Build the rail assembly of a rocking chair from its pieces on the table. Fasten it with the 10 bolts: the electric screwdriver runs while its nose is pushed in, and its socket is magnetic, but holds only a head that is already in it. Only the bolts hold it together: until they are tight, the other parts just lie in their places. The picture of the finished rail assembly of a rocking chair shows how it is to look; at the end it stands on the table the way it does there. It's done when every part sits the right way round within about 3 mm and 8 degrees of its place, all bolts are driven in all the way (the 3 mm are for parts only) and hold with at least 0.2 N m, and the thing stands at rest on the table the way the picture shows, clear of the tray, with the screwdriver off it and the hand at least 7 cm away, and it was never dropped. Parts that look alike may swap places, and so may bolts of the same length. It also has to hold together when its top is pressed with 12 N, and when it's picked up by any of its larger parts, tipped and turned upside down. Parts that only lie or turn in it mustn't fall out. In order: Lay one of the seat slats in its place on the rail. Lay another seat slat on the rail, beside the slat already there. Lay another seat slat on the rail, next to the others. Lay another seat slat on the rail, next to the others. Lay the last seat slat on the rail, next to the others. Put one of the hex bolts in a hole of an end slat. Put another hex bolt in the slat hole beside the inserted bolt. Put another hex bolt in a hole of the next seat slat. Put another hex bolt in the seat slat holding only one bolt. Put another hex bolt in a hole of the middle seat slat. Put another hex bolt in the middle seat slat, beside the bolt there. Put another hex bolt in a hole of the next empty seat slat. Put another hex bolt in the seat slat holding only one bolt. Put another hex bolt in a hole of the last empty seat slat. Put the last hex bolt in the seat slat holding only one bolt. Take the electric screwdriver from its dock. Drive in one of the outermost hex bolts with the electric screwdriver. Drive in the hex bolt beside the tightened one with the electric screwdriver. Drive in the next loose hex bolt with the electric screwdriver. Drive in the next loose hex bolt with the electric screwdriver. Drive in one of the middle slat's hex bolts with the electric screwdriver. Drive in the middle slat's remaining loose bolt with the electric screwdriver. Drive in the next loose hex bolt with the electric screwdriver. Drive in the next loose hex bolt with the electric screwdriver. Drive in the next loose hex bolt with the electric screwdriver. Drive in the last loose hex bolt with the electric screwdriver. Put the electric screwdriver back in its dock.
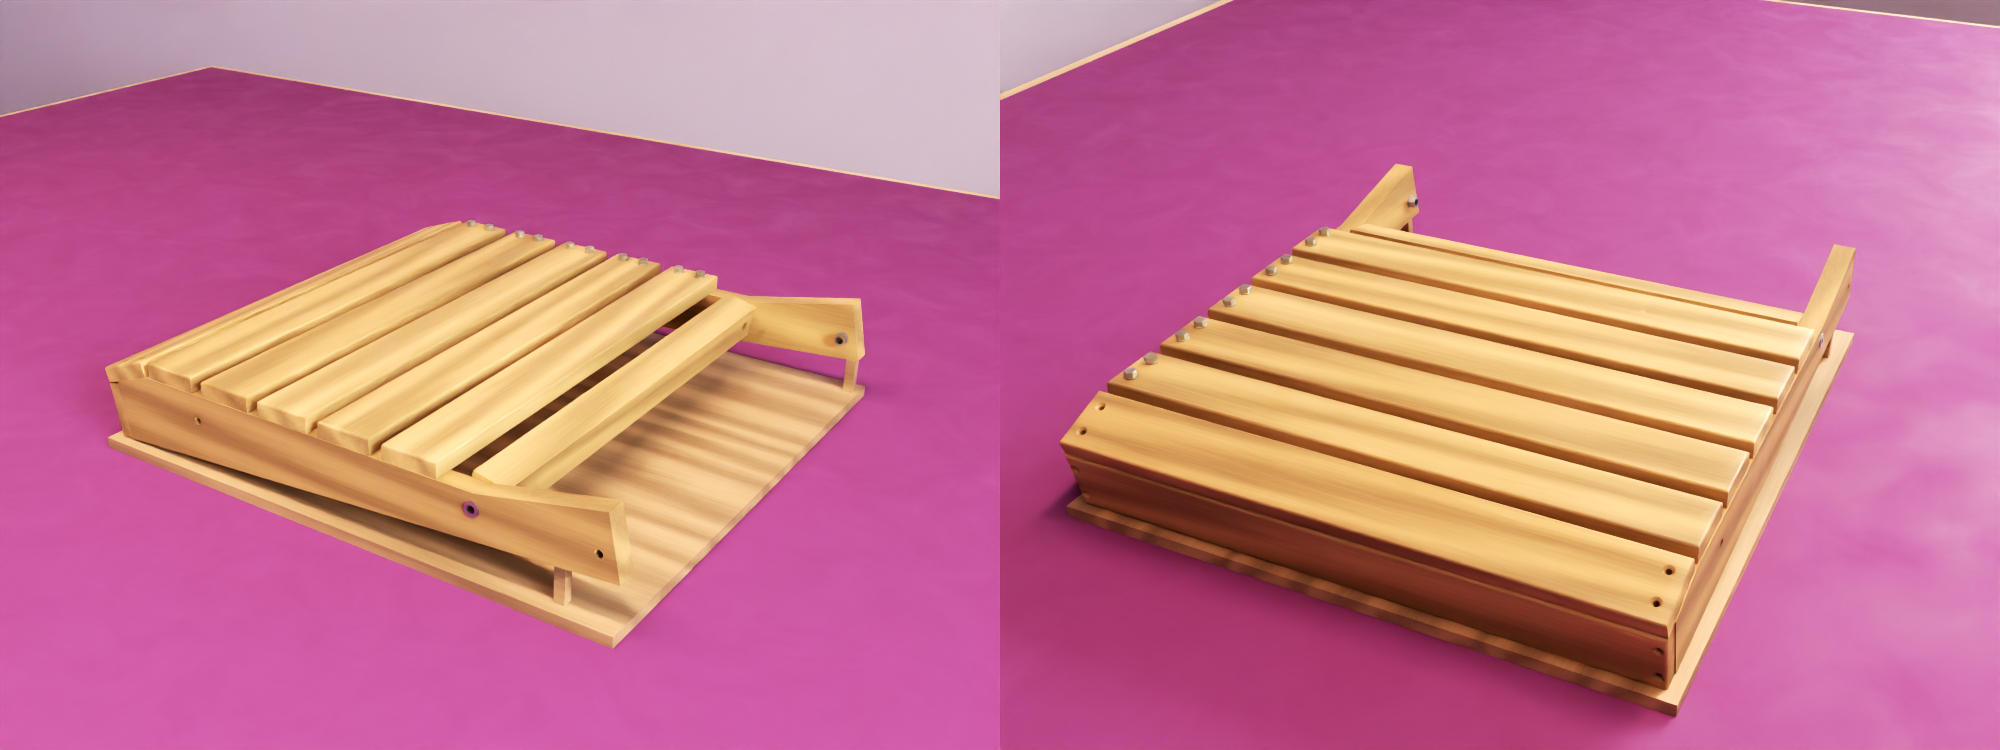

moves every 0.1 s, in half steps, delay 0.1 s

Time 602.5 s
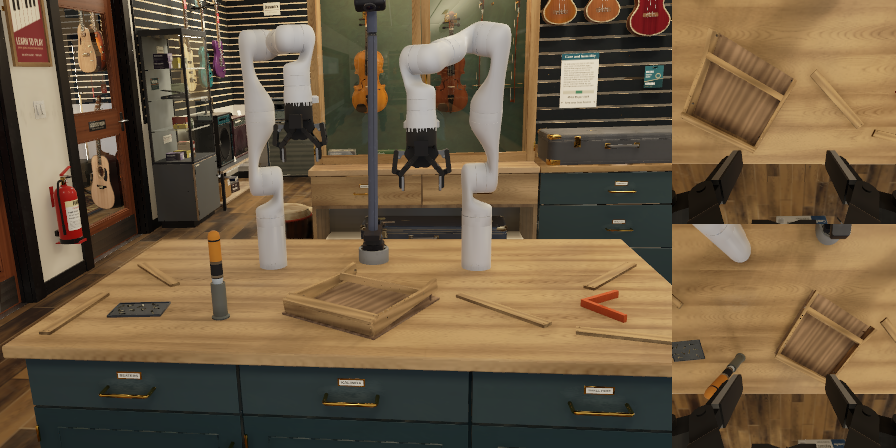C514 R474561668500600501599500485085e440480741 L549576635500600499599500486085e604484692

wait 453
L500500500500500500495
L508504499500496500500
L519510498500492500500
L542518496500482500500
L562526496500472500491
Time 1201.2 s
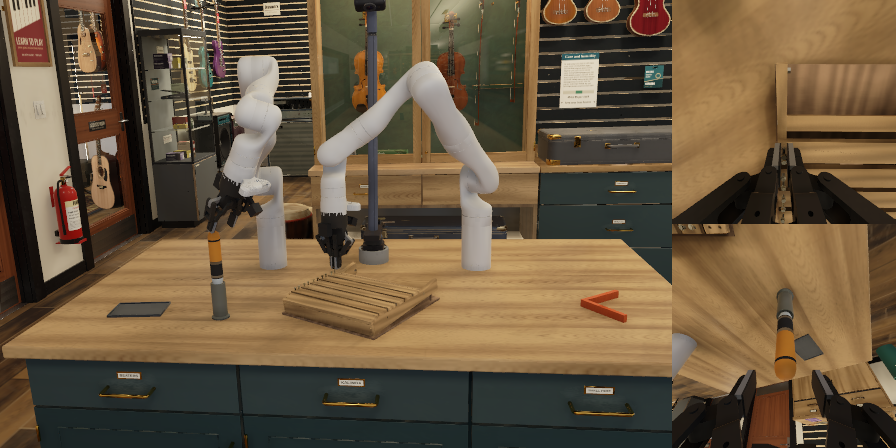C514 R421594632461587531438500422061e446501682 L492636677499600499579501438006e557512662

L498502501
L499502498
L498502496
hold
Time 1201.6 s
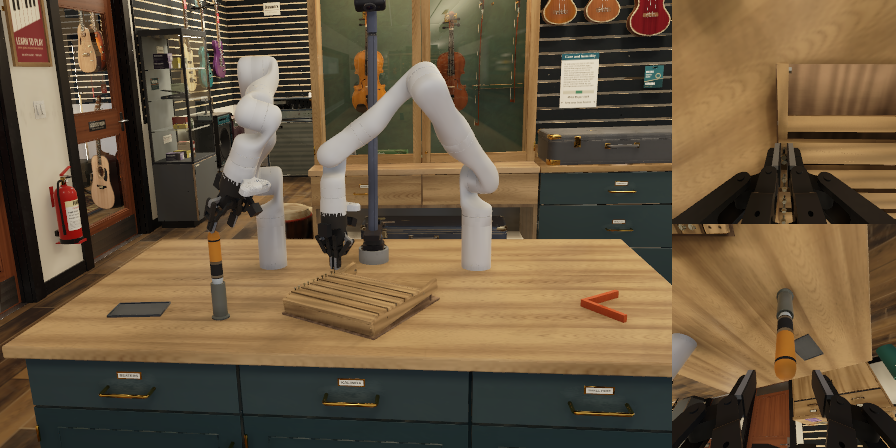C514 R421594632461587531438500422061e446501682 L492636677499600499579501438006e557512662

L501500497
L503500501
hold
L501502502
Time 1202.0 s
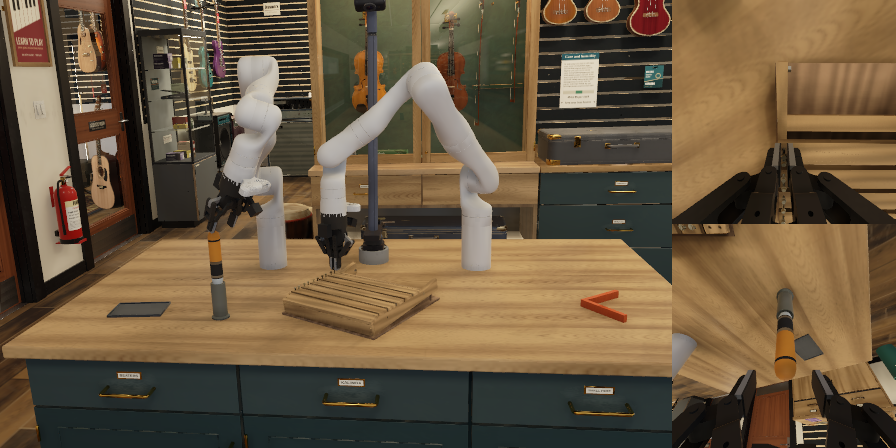C514 R420594632461587531438500422061e446501682 L492636677498600499579501438006e557512662

hold
L500502500
hold
hold
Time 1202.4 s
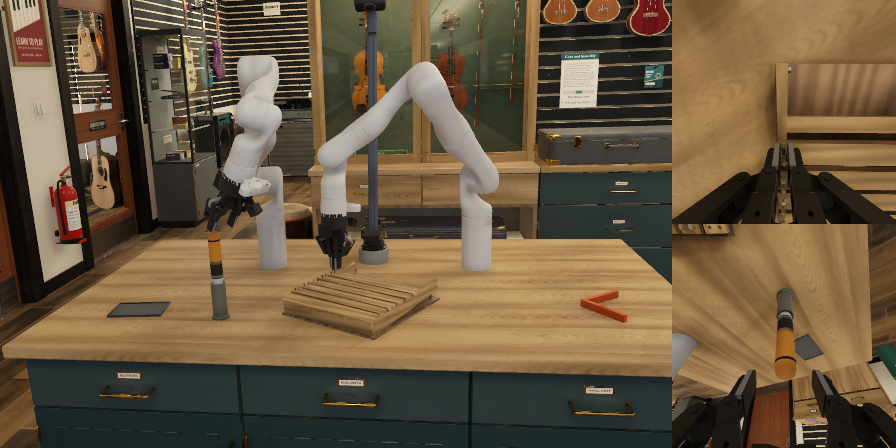C514 R421594632461587531438500422061e446501682 L492637677498600499579501438006e557512662

hold
hold
hold
hold
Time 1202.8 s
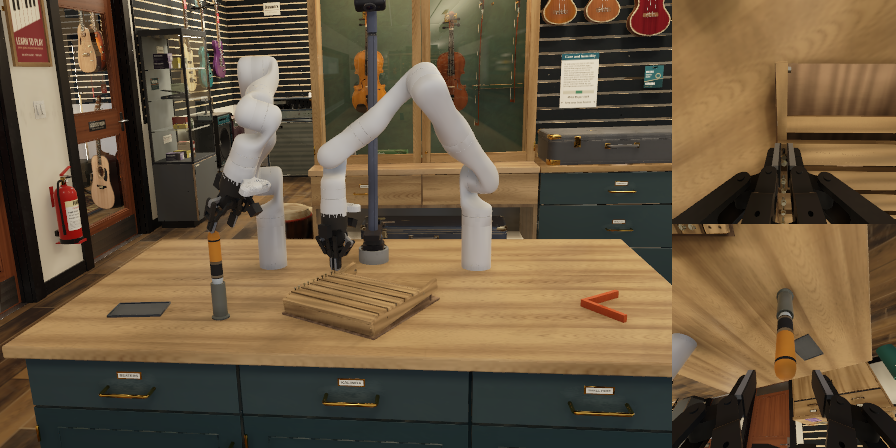C514 R421594632461587531438500422061e446501682 L492637677499600499579501438006e557512662

hold
hold
hold
hold
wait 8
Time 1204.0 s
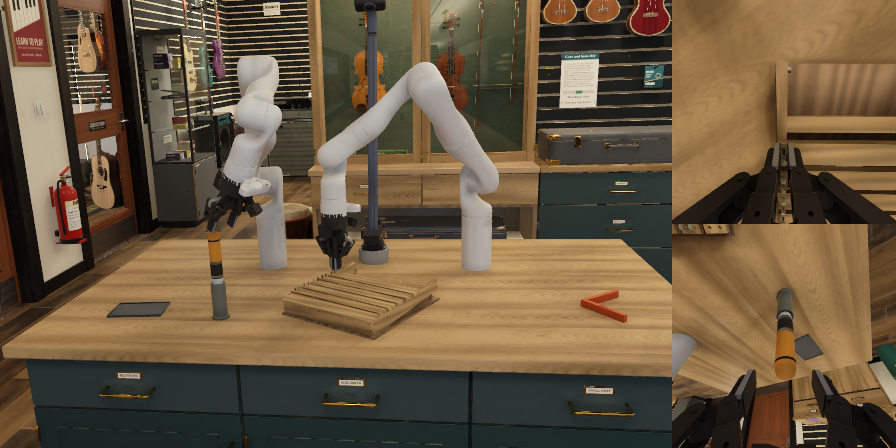C514 R421594632461587531438500422061e446501682 L492637677499600499579501438006e557512662

hold
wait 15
L500502500
L500504500
L500506500
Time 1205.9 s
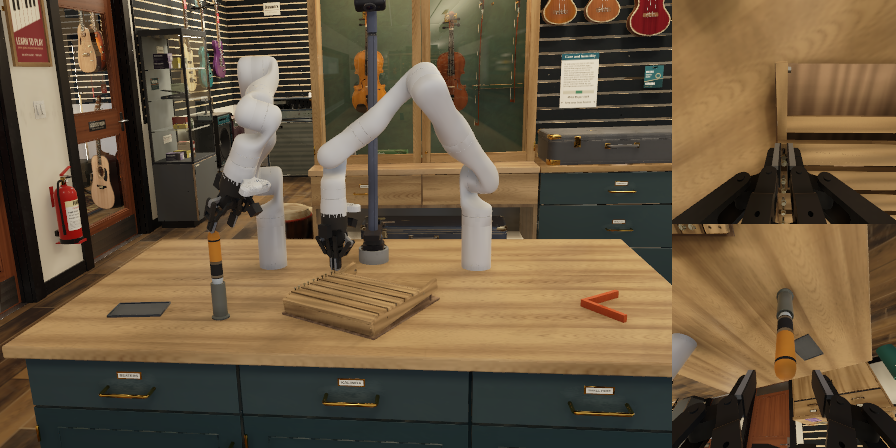C514 R421594632461587531438500422061e446501682 L492637677498600499579501438006e557512662

L500506500502500499508
hold
hold
hold
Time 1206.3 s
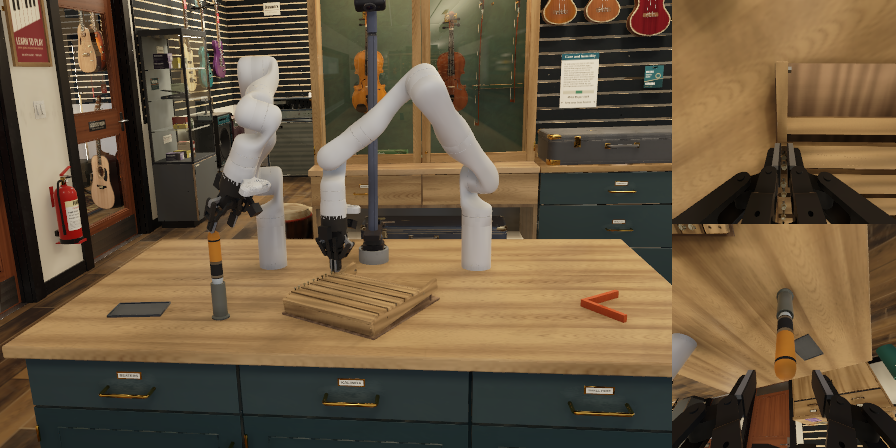C514 R421594632461587531438500422061e446501682 L492638677499600500579501438013e556513662

hold
hold
hold
L500498500
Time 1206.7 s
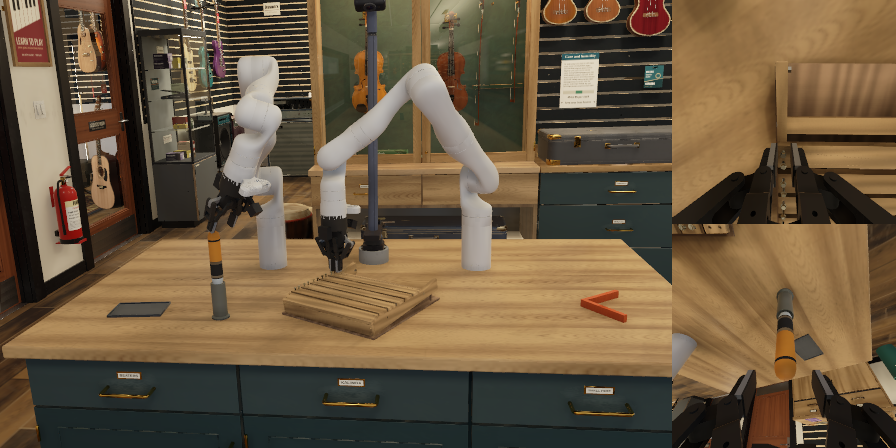C514 R421594632461587531438500422061e446501682 L492638677499600500579501438014e556513662

L500496500
L498488501
L498478501
L513464499
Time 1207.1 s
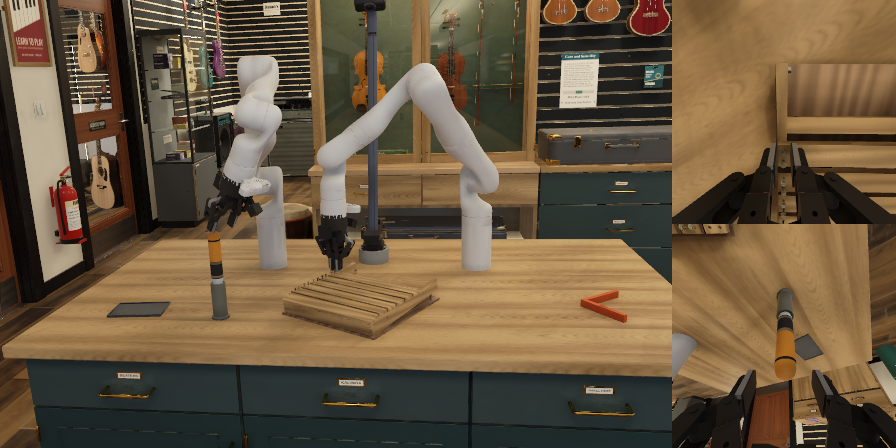C514 R420594632461587531438500422061e446501682 L492637677499600500579501438014e557513662

L532454494
L561456490
L584466491
L600478488
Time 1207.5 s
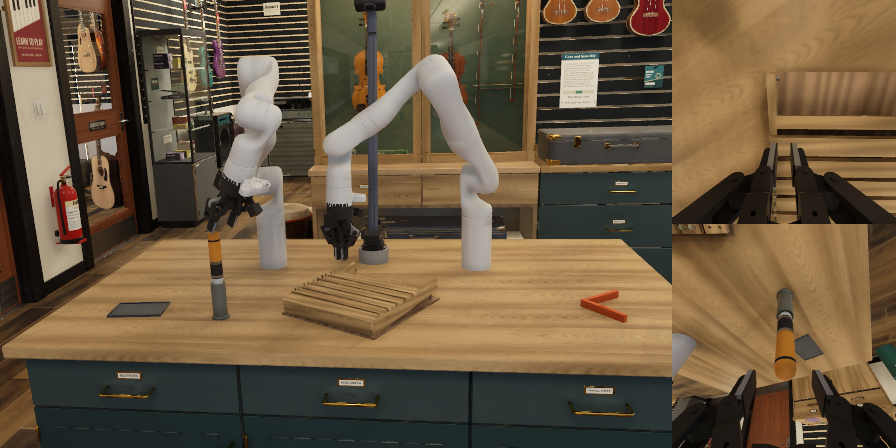C514 R420594632461587531438500422061e446501682 L501627676499600500579501438014e570504664

L604478488
L605478484
L604482482
L602484483
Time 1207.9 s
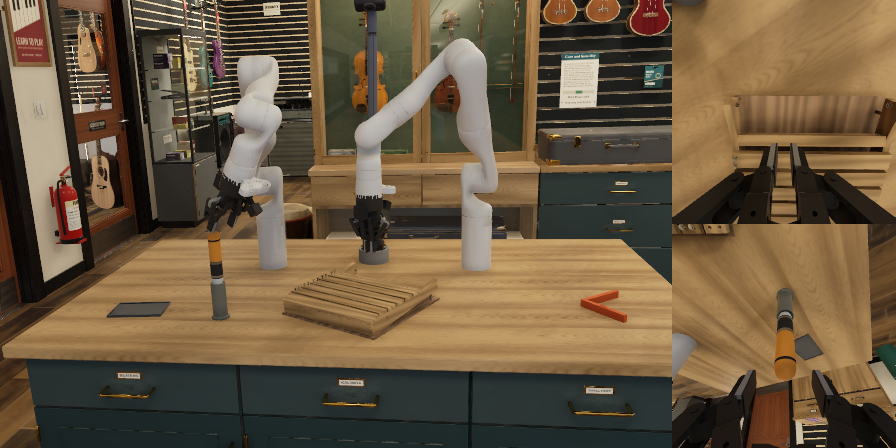C514 R420594632461587531438500422061e446501682 L520623673498600499579501438014e585497667

L605482486
L604480487
L601480486
L595482486
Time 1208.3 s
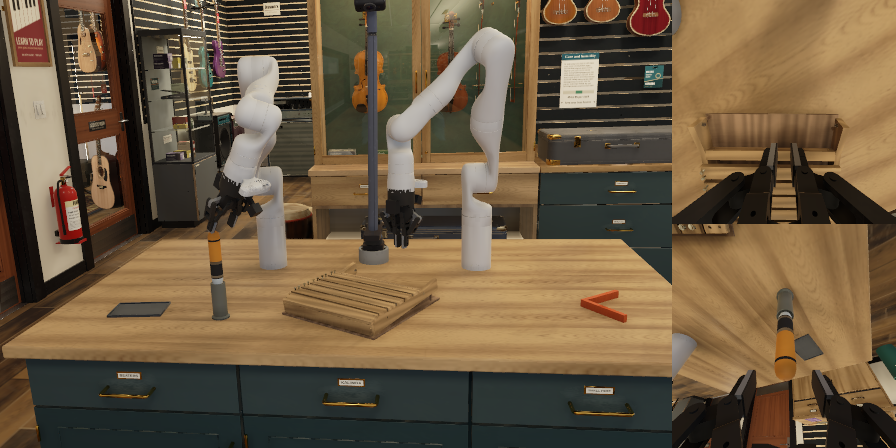C514 R420594632461587531438500422061e446501682 L544619670498600499578501438014e609489680

L588484487
L584484487
L580486488
L577486490
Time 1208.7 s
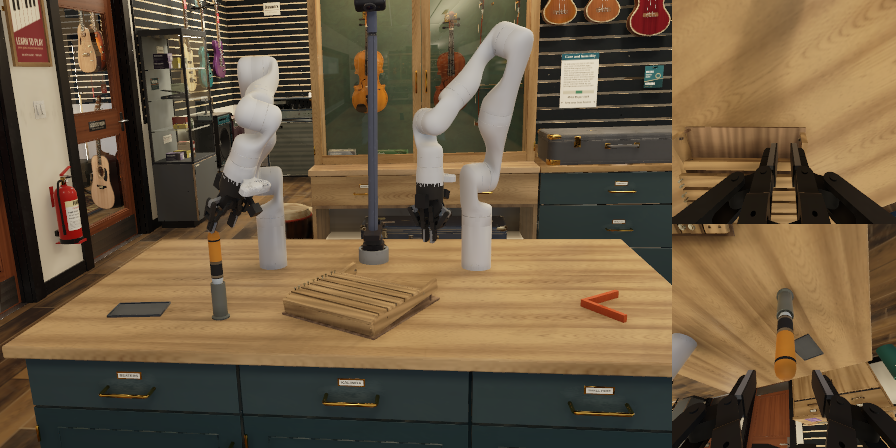C514 R420594632461587531438500422061e446501682 L563615667498600499579501438014e622485693

L574486489
L576486488e558506537
L574488489e583520515
L559490491500500500500e585528499
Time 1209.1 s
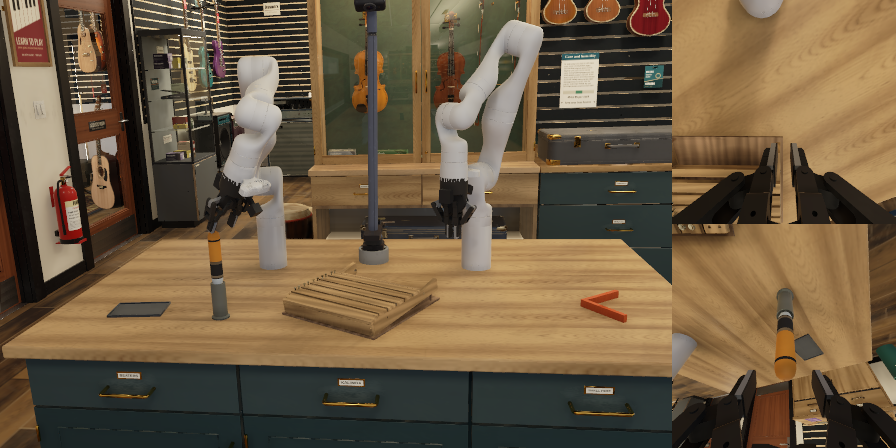C514 R420594632461587531438500422061e446501682 L576612665498600500578501438014e630485701

L541492493e568526491
L522494495
R500500500 L507498497
hold
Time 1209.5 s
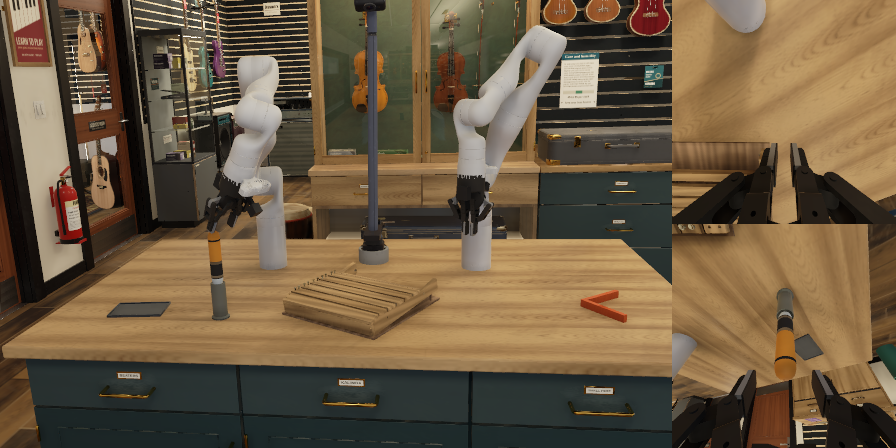C514 R420594632461587531438500422061e446501682 L586611664498600500578501438014e644490701

hold
hold
hold
hold
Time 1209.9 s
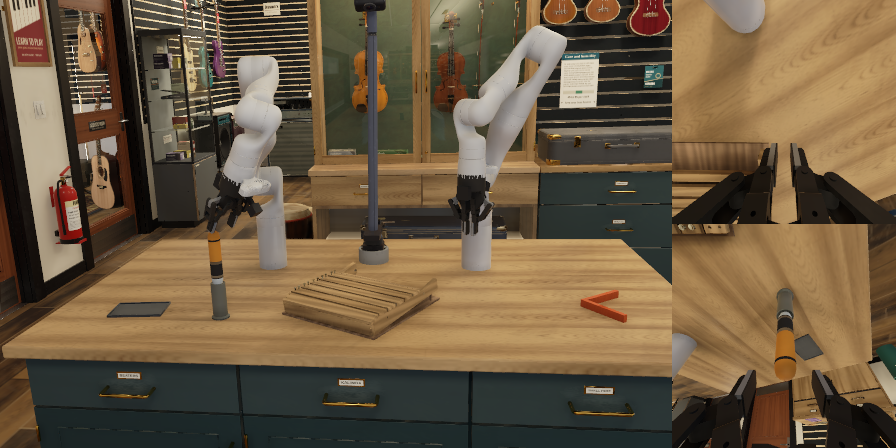C514 R420594632461587531438500422061e446501682 L586611664498600500578501438014e644490701

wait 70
R498502501
R494510505
R489522509
R483534512
R482538513500500500495
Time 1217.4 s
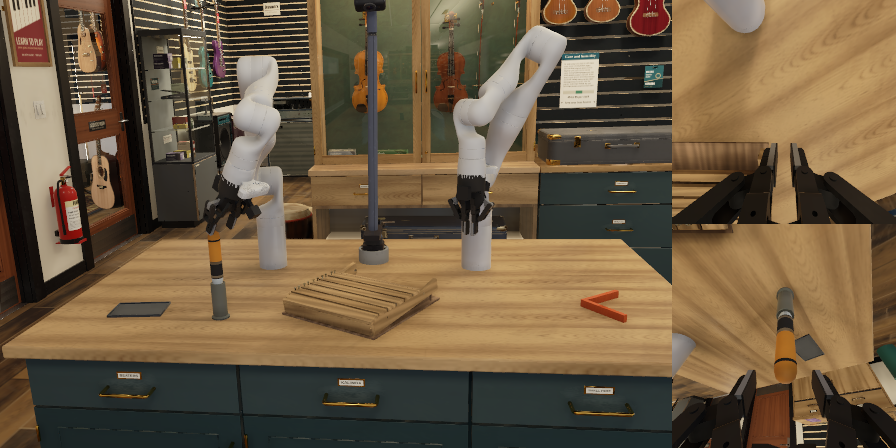C514 R419596633461587531438500422061e446500682 L586611664498600500578501438014e644490701

R482534513
R484528509500500500486
R486524508
R490520507
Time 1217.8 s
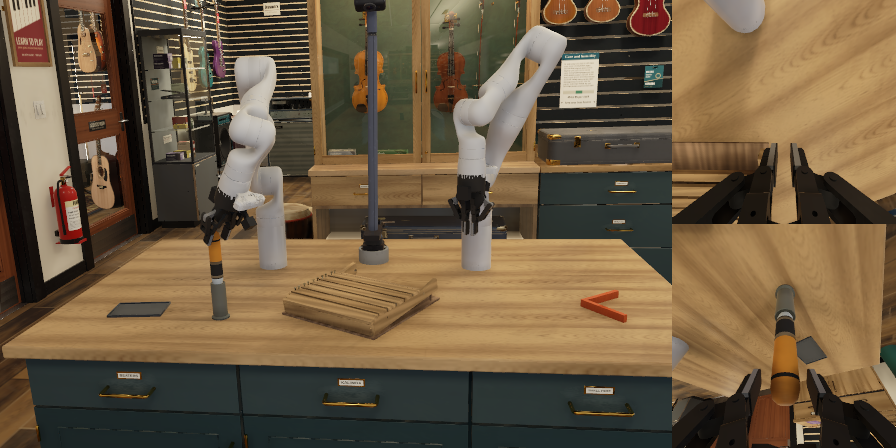C514 R415604635461587531438500422047e444501682 L586611664498600500578501438014e644490701

R494514507
R495510504
R497506503
R498504501
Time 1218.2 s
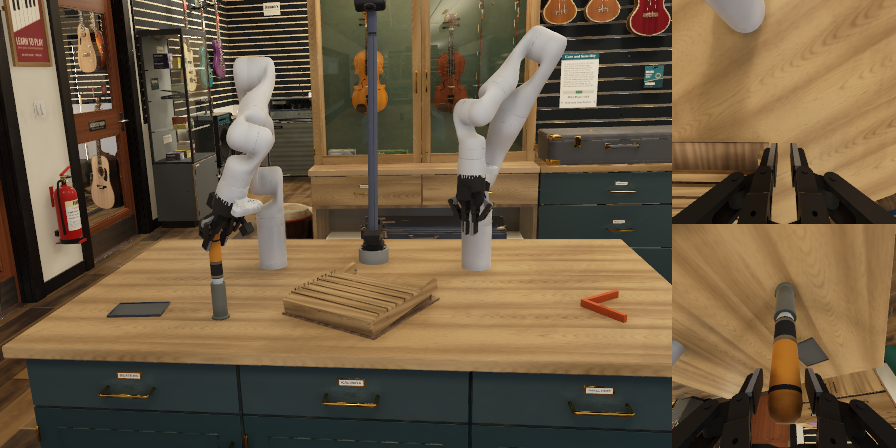C514 R414607637461587531438500422047e444501682 L586611664498600500578501438014e644490700

hold
hold
R500500500500500500460
R500500500500500500460
R500500500500500500460
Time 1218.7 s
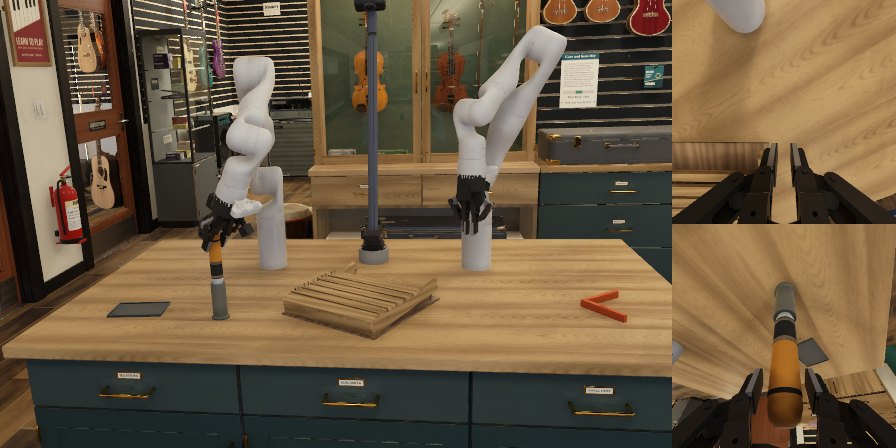C514 R414607637461587531438500422047e444501682 L586611664498600500578501438014e644490701

hold
R500500500500500500490
R500500500500500500490
R500500500500500500490
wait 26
R500492500
R498484501
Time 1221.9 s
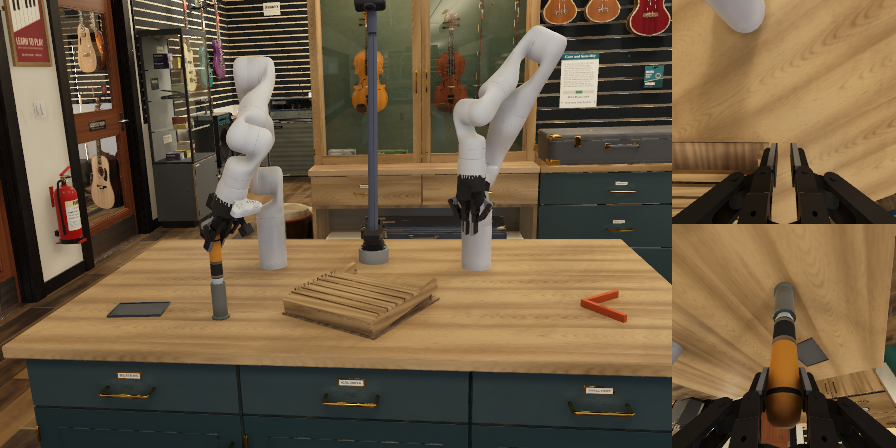C514 R414607637461587531438500422031e444501682 L586611664498600500578501438014e644490701

R498466501
R499452498
R501430497
R503410497
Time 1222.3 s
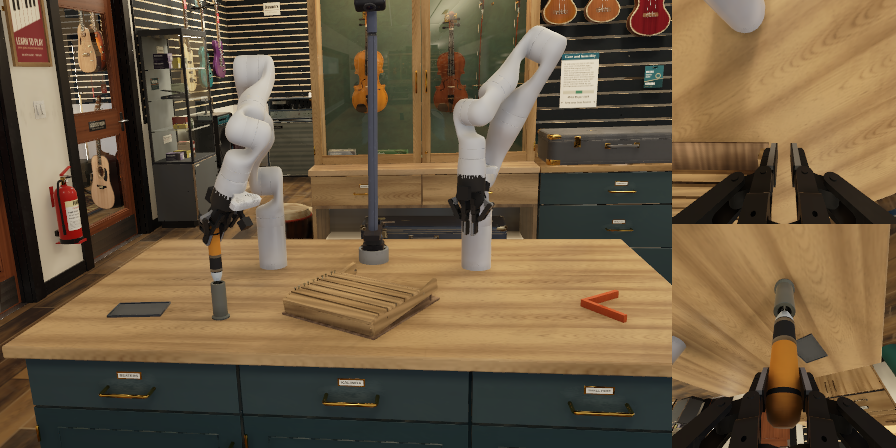C514 R413600637461587531438500422031e443498685 L586611664498600500578501438014e644490700

R502394495
R503388497
R526414504
R563450509
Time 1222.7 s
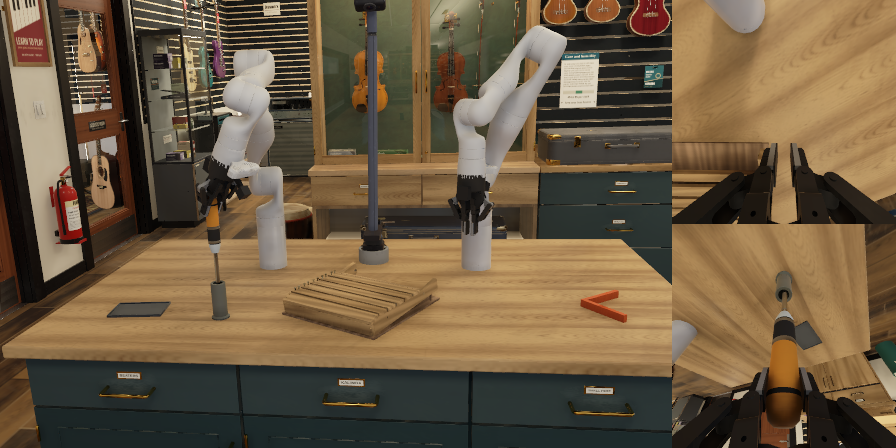C514 R414578636461587530438500422031e443495690 L586611664498600500578501438014e644490701

R595488512
R604506513
R607516514
R608516515
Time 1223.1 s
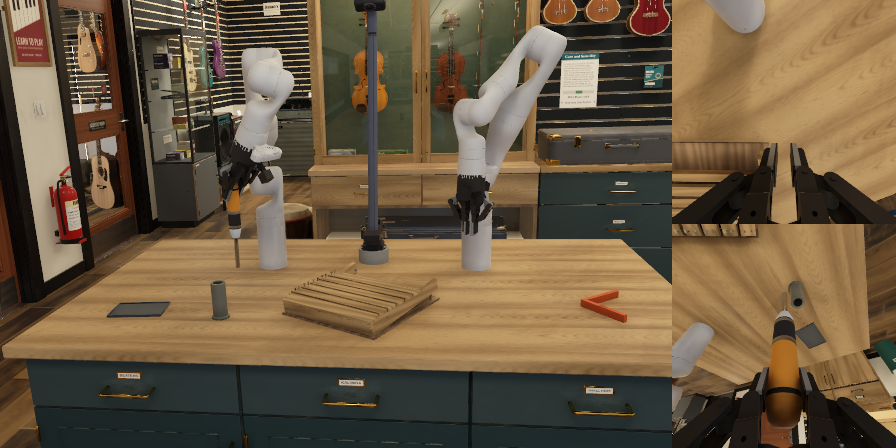C514 R430575638461587530438499422031e449495691 L586611664498600500578501438014e644490700

R608514515
R608512515
R593514511
R569516508
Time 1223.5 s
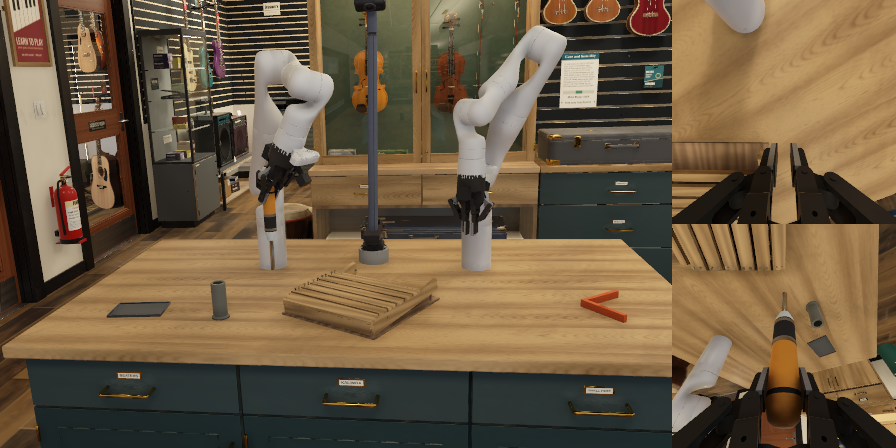C514 R456579642461587530438499422031e461498689 L586611664498600500578501438014e644490700

R540520506
R520526504
R505530502
R501526502
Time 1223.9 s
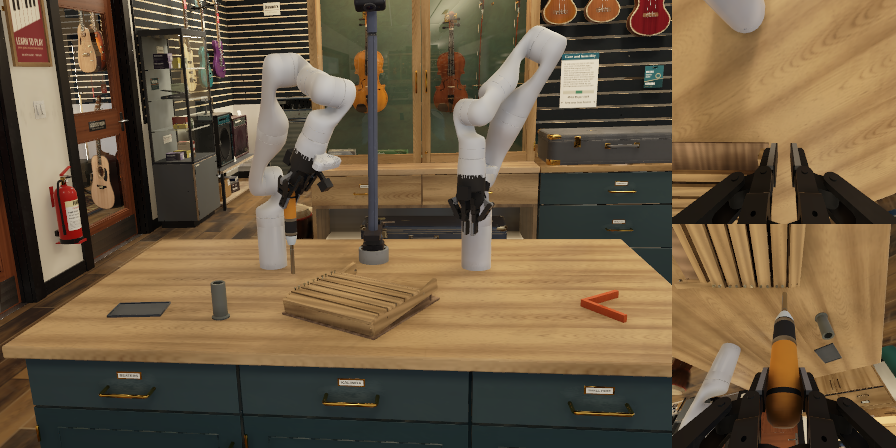C514 R463584643461587531438499422031e463500688 L586611664498600500578501438014e644490701

R498514501
hold
hold
hold
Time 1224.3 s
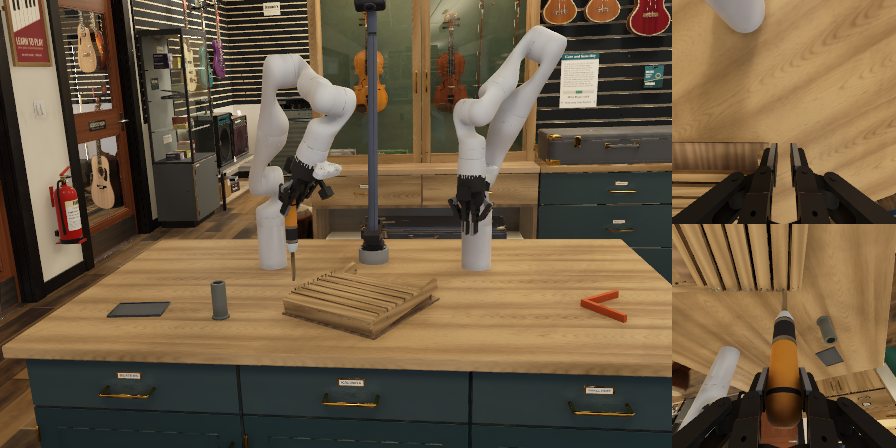C514 R463587643461587531438500422031e463500687 L586611664498600500578501438014e644490700

hold
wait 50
R501502502
R502510504
R503516503
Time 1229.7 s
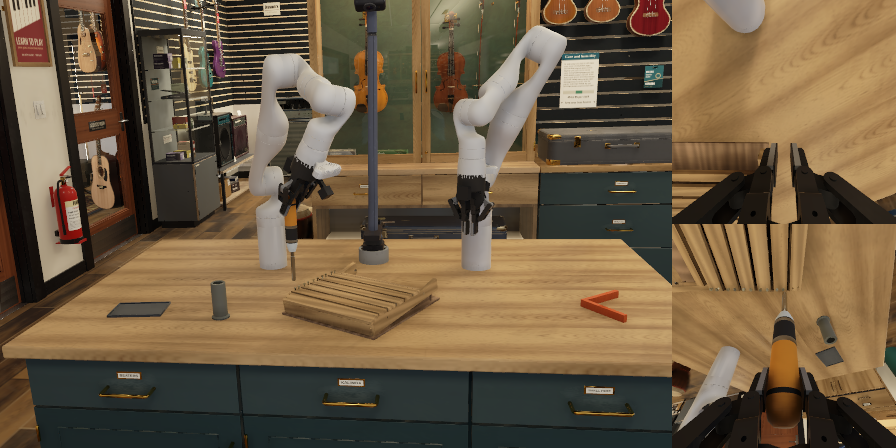C514 R463587643461587531438500422031e463500688 L586611664498600500578501438014e644490701

R505518502
R503516503
R501510502
R500506500
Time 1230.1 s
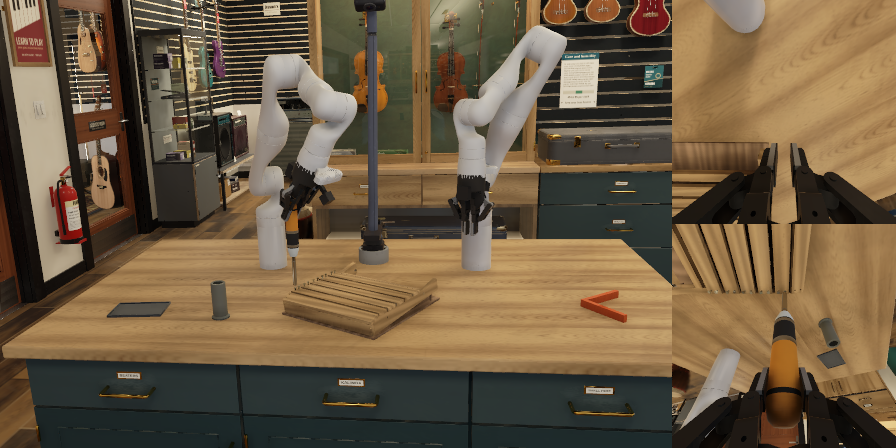C514 R464591644461587531438500422031e464500687 L586611664498600500578501438014e644490700

R500504500
R500504500
R500504500
hold
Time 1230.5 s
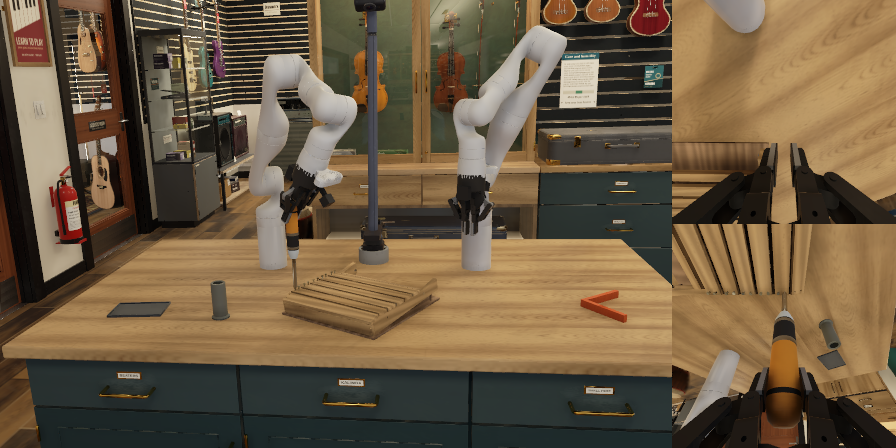C514 R464592644461587530438499422031e464500687 L586611664498600500578501438014e644490700

hold
R501504502
hold
hold
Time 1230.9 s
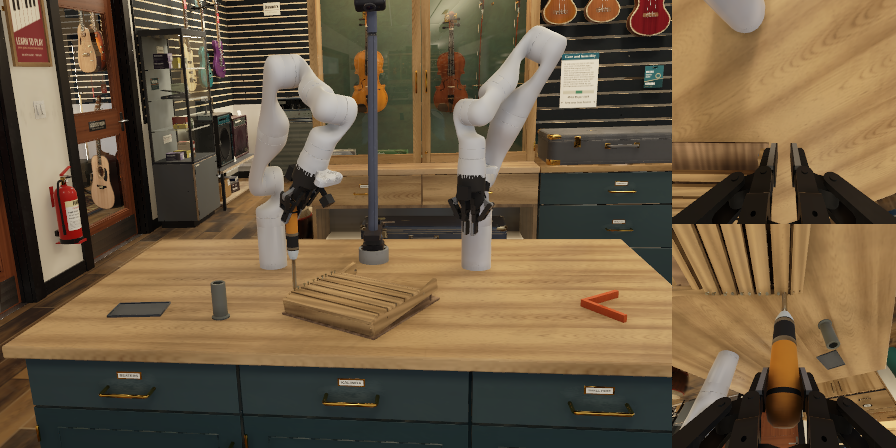C514 R464592644460587530438499422031e464500687 L586611664498600500578501438014e644490700

R501504502
R500506500
hold
hold
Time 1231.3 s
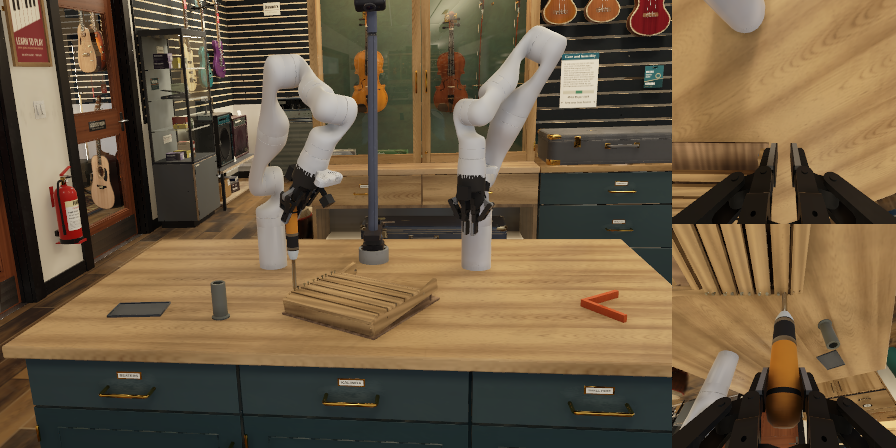C514 R464592644461587530438499422031e464500687 L586611664498600500578501438014e644490701

R499506503
hold
hold
R501506502
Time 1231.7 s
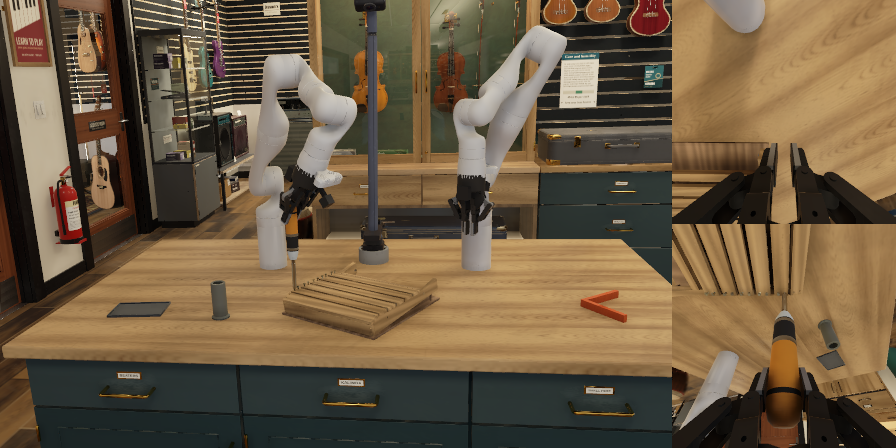C514 R464592644461587530438499422031e464500687 L586611664498600500578501438014e644490700

R501508502
hold
R501508502
R501506502
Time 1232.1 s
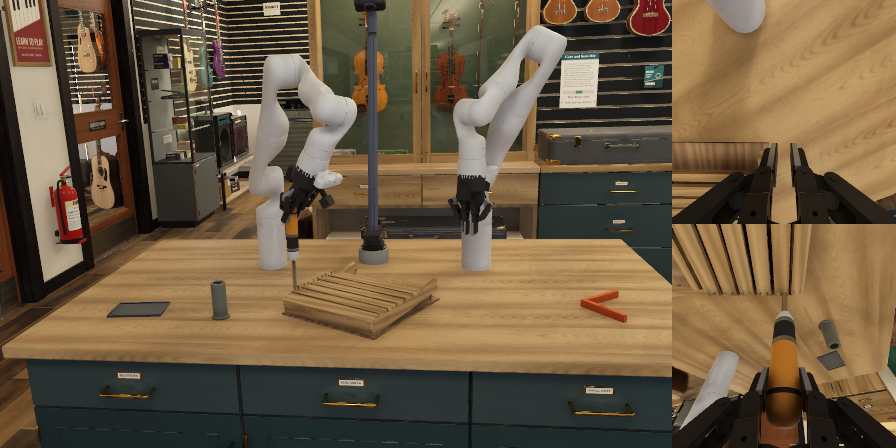C514 R464593644461587530438499422031e464500687 L586611664498600500578501438014e644490700

R501510502
R500512500
R500512500
R500514500
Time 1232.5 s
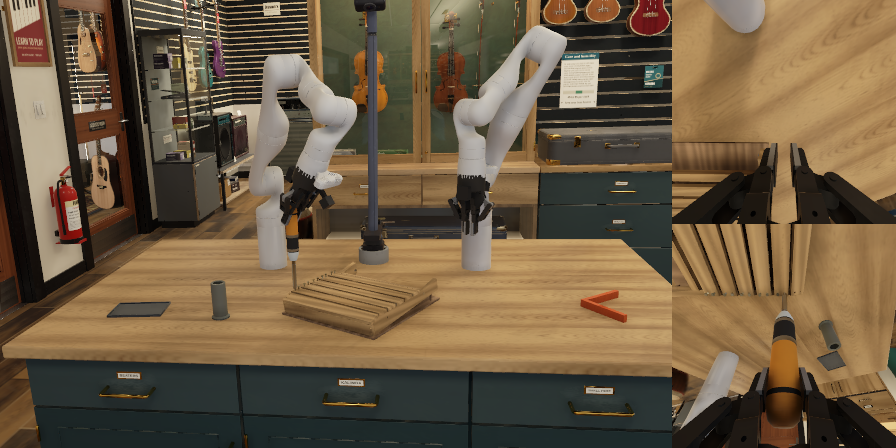C514 R464593644461587530438499422031e464500687 L586611664498600500578501438014e644490700

hold
hold
hold
hold
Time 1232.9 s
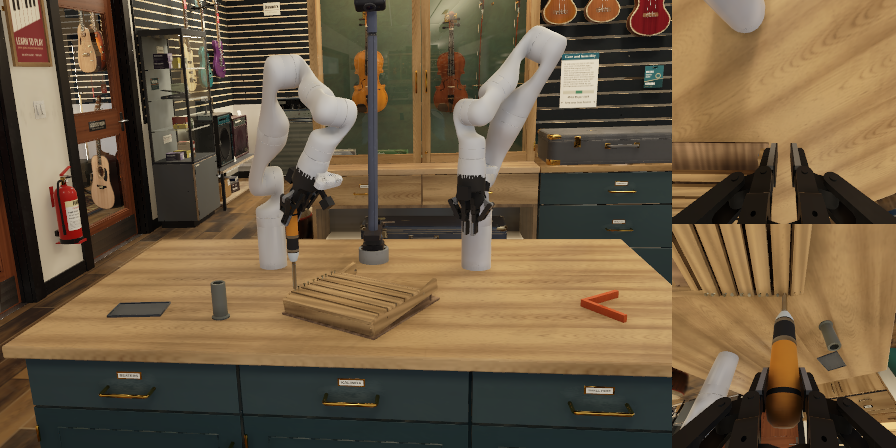C514 R464594644461587530438499422031e464500687 L586611664498600500578501438014e644490701

hold
hold
hold
hold
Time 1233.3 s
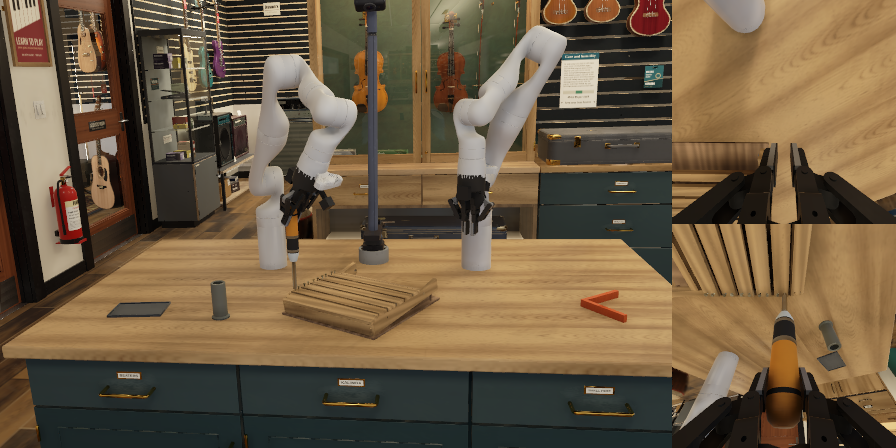C514 R464594644461587530438499422031e464500687 L586611664498600500578501438014e644490701

hold
hold
R500510500
hold
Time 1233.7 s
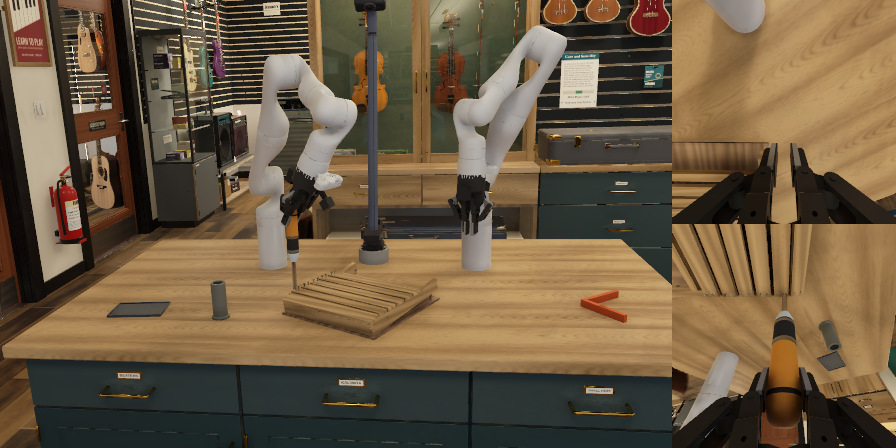C514 R464594644461587530438499422031e464500687 L586611664498600500578501438014e644490700

hold
hold
hold
R500510500
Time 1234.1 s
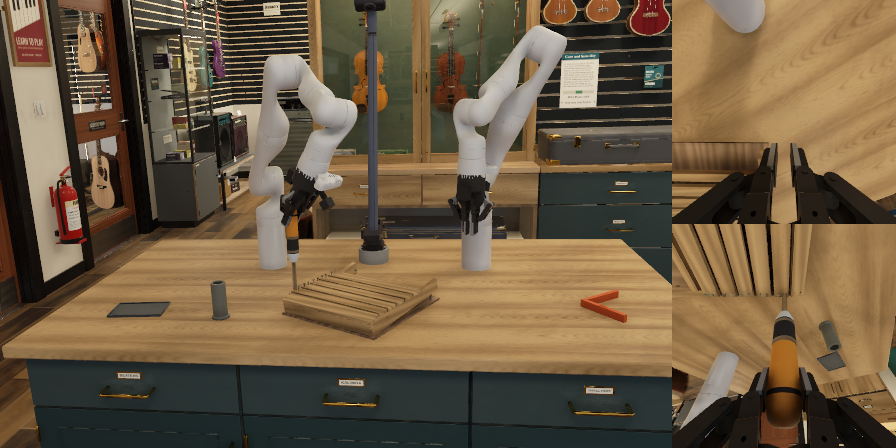C514 R464594644461587530438499422031e464500687 L586611664498600500578501438014e644490701

hold
hold
R501510502
hold
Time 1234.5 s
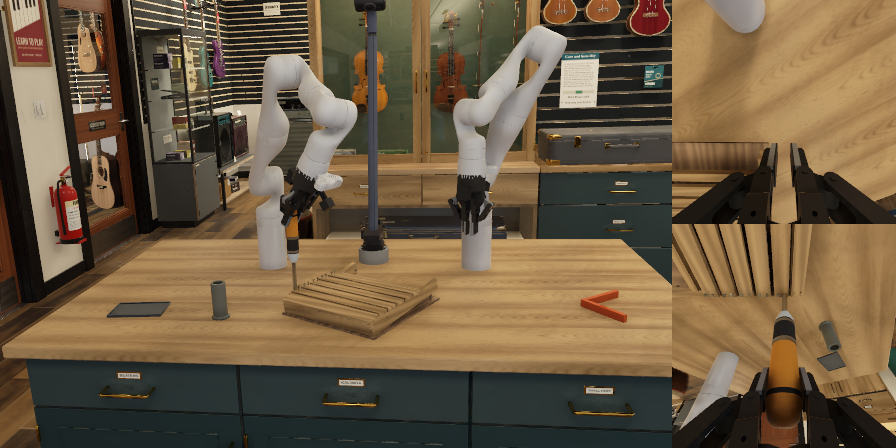C514 R464594644461587530438499422031e464501686 L586611664498600500578501438014e644490701

R500510500
R500510500
hold
hold
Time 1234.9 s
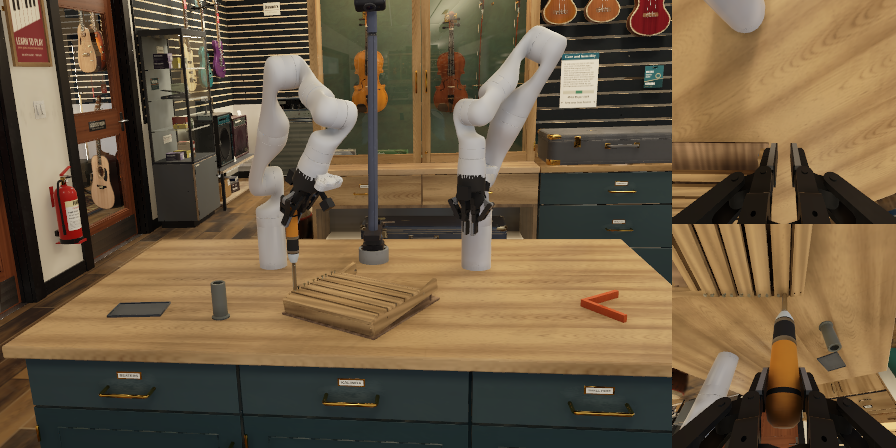C514 R464594644461587530438499422031e464501686 L586611664498600500578501438014e644490700

R500512500
hold
hold
hold
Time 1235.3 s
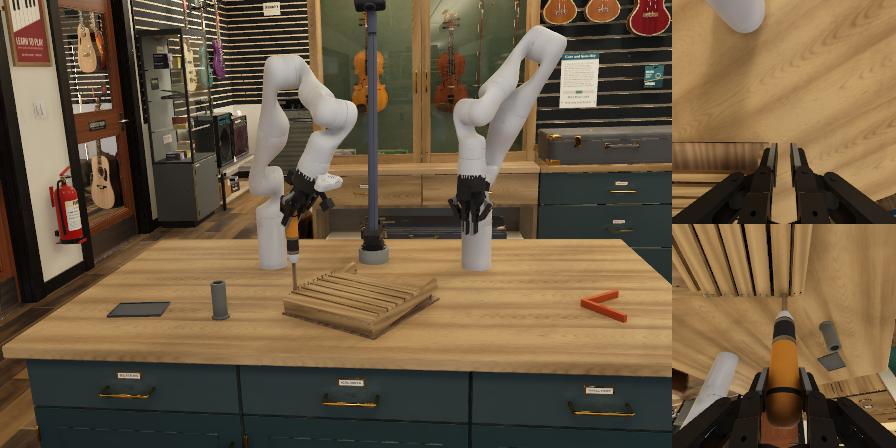C514 R464595644461587531438499422031e464501686 L586611664498600500578501438014e644490701

R498512501
hold
hold
R500512500
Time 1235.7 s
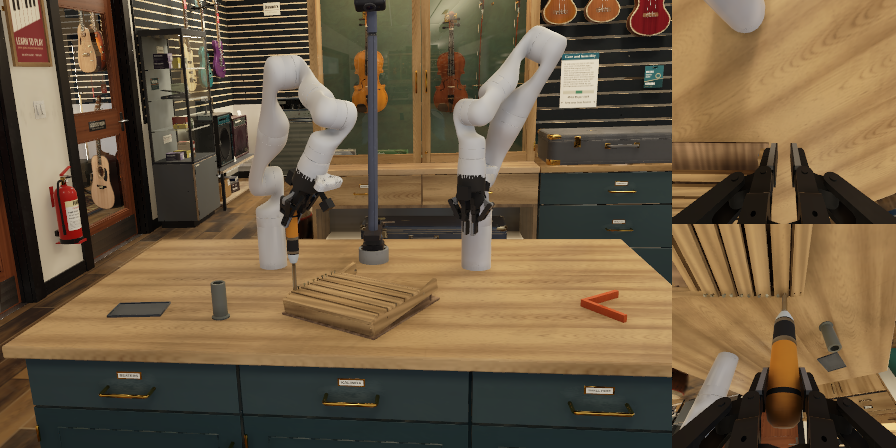C514 R464595644461587530438499422031e464501686 L586611664498600500578501438014e644490700

hold
hold
hold
R498512501
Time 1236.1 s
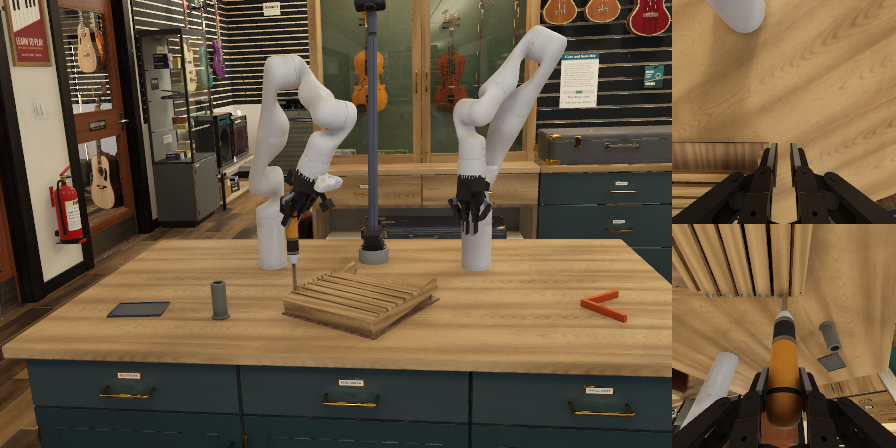C514 R464595644461587531438499422031e464501686 L586611664498600500578501438014e644490700

hold
hold
R500512500
hold
